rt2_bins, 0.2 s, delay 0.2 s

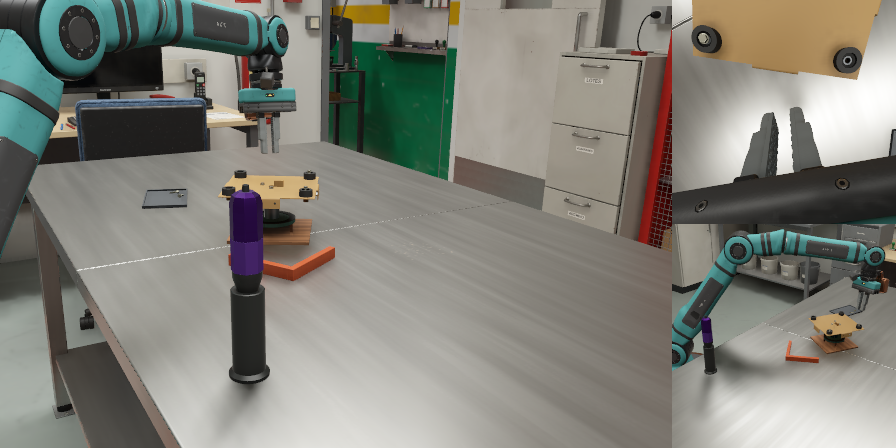R 776 458 143, -3 -16 -99, -98 18 0, 13. Base. Camera 198 -794 398, 49 82 -29, 86 -51 2

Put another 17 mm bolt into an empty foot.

0 119 146 123 144 129 152 225 128 128 128
